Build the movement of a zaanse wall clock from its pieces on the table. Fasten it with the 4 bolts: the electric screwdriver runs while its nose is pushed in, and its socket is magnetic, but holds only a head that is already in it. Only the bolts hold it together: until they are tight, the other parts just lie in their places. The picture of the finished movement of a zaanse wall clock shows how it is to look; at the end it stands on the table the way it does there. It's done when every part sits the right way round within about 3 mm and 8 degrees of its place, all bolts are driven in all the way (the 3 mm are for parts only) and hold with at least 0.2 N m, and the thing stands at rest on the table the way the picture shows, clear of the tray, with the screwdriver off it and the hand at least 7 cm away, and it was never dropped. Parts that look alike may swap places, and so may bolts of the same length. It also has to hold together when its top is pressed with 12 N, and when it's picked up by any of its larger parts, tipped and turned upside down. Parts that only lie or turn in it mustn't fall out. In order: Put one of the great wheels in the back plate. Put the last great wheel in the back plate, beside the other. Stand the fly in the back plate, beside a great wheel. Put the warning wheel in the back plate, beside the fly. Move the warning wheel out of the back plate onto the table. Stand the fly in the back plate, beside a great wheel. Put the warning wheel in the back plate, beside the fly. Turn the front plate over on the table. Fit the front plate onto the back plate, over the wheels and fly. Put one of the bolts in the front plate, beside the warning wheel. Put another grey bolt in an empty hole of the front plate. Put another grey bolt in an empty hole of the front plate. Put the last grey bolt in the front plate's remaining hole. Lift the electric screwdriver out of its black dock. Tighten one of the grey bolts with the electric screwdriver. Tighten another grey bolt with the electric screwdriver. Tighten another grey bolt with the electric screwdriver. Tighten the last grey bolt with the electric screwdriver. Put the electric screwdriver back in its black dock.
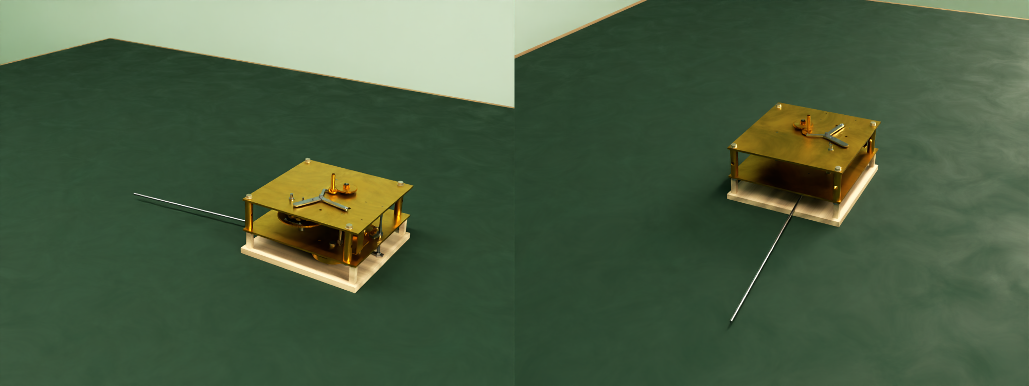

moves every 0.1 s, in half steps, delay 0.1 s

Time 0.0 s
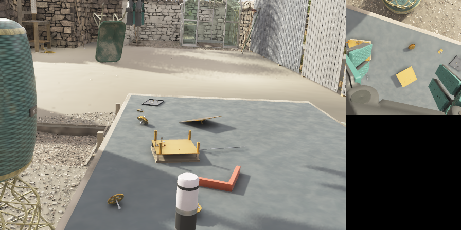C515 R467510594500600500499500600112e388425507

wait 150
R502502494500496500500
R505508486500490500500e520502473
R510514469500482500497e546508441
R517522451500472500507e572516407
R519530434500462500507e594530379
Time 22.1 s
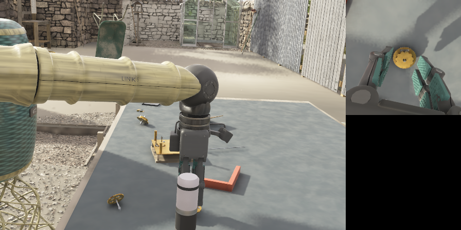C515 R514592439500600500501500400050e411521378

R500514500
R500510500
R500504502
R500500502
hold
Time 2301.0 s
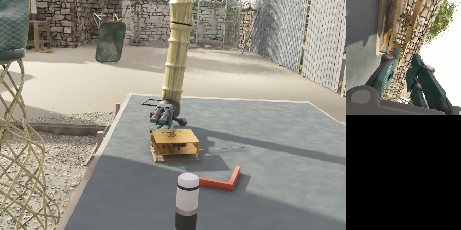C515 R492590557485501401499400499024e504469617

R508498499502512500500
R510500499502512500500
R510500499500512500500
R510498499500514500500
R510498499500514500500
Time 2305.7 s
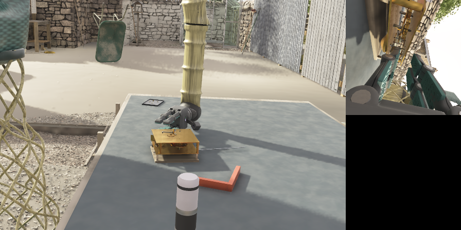C515 R496589552460501408499400500024e513469602

R493496489
hold
hold
hold
hold
hold
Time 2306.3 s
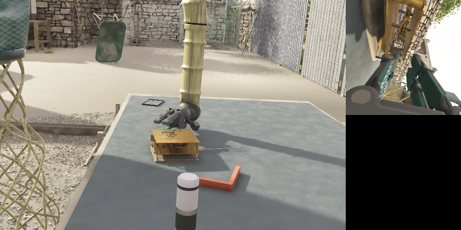C515 R495589551460501408499400500024e514468602

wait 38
R497496494
R495492486
R493494489
R495496494
hold
hold
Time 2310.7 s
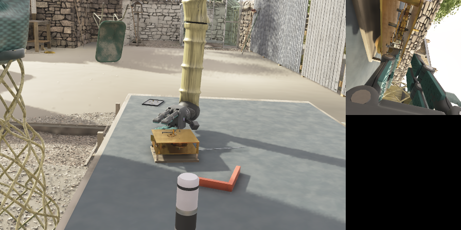C515 R495588549460501408499400500025e514467601

hold
hold
hold
hold
hold
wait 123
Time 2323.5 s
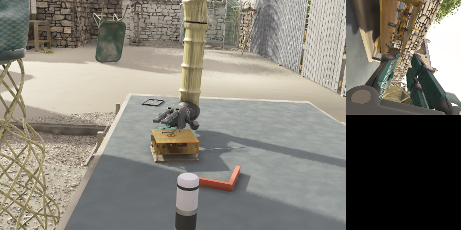C515 R495588549460501408499400499024e514467601

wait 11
R498500500
R498500502
R500500504
R503498506
R503498510
R503498514
R506498518
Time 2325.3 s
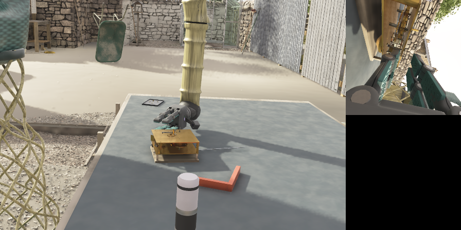C515 R495588551460501408499400499024e514467602

R508500519e498500502
R506500520
R504502516
R499502514
R497502512
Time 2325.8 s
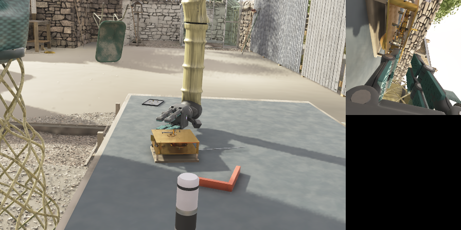C515 R497588555460501408499400500024e513468603

R497502508
R496502502
R496502500
hold
hold
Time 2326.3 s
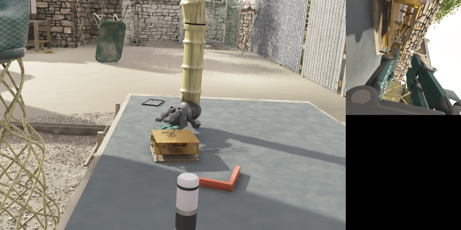C515 R496589557460501408499400500024e512468604

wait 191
R500496502
R501494506
R503486510
R505476512
R503462514
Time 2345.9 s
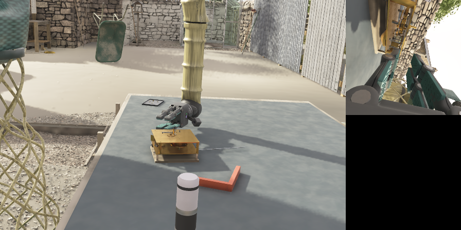C515 R497587558460501408499400499024e512467604

R503444514
R503426514e509430485
R503412510
R503414508
R503424506
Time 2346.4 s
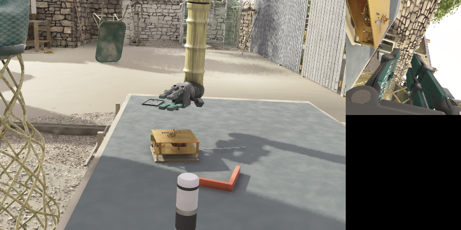C515 R499568562460502408498400499024e514450602

R503440506
R500460504
R500478502
hold
hold
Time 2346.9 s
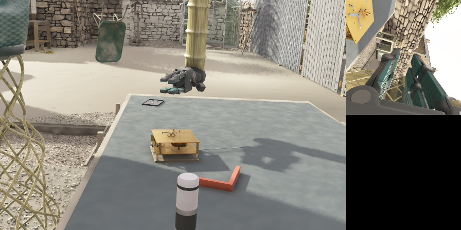C515 R499556563460501408499400499024e514437599

hold
hold
hold
R498498500
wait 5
E504500
E524500
E553500
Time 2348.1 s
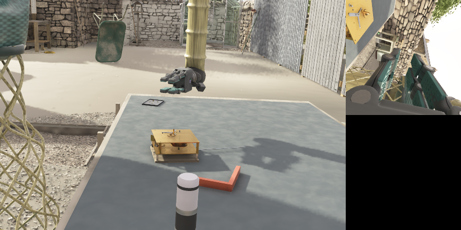C515 R499556563460501408499400500024e514437600

E580500
E591500
E579500
E550500
hold
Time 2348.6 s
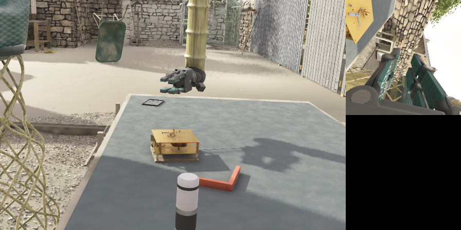C515 R499556563460501408499400500024e514437600

hold
hold
hold
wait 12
R499500502501500498504
R498502512501502492500
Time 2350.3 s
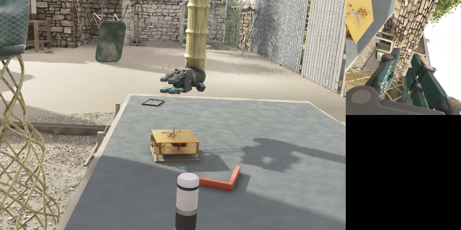C515 R499556563460501408499400499024e514437600

R497504525501502485504
R496508544501504475500
R493512562504506463506
R493516579505510453500
R493520591505512448505
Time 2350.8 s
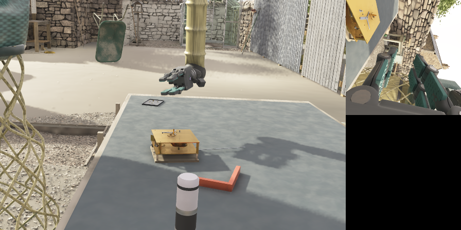C515 R498559572458510410479402498036e510434605

R494520594504516446500
R494520594504520446505
R494520594505522448500e469478535
R494520594505524448505
R494520594504528450500
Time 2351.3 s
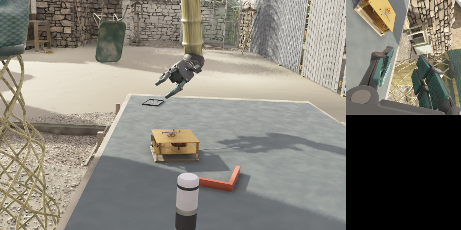C515 R497565598456535418434425503047e501429618

R494520594505530453505
R494520594505532455500
R494520594505536455506
R494520594506538457500
R496520595505540459504
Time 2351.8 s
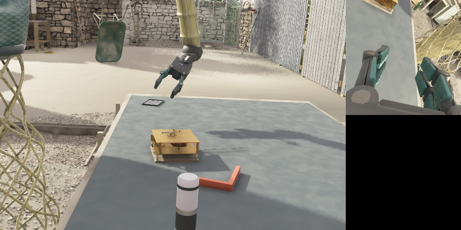C515 R495570624455558432411461525066e491426629

R496520595504542461500
R496520595505542464506
R495520592506544468500
R495520592505548470504
R497520593505550470500
